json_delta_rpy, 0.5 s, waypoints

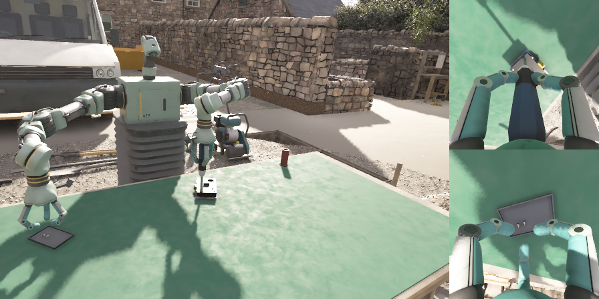R 558 -508 51, 0 1 -100, 99 -11 0, 36, tips 0 -26 133, 22 13 132, -23 13 133. L 527 60 169, 0 0 -100, -65 -76 0, 26, tips 0 22 143, 17 -9 143, -19 -11 144. Base. Camera 1522 -455 650, -80 49 -35, 50 86 7

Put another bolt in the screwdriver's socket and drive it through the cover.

{"right": {"position": {"x": 0.7, "y": 0.1, "z": -0.6}, "rotation": {"roll": 0.0, "pitch": 0.1, "yaw": 0.0}, "thumb": {"thumb_x": 0.0, "thumb_y": 0.4, "thumb_z": 0.2}, "index": {"index_x": -0.3, "index_y": -0.1, "index_z": 0.1}, "middle": {"middle_x": 0.6, "middle_y": 0.3, "middle_z": -0.1}}, "left": {"position": {"x": -1.4, "y": 2.4, "z": -9.2}, "rotation": {"roll": 0.4, "pitch": 0.8, "yaw": 0.0}, "grip": 0.08, "thumb": {"thumb_x": 0.0, "thumb_y": -24.7, "thumb_z": -14.0}, "index": {"index_x": -32.3, "index_y": 17.9, "index_z": -24.7}, "middle": {"middle_x": 33.1, "middle_y": 19.0, "middle_z": -25.0}}, "base": {"forward": 0.0, "left": 0.1, "turn_left": 0.0}}
